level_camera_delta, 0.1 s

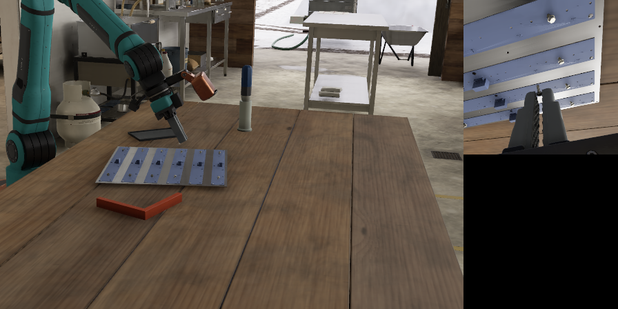R -119 441 1625, 47 88 -7, 8 4 100, 6. Base. Camera 502, 1 29 96, 100 -3 0

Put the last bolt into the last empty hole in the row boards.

R516499431501500484494 B500500500
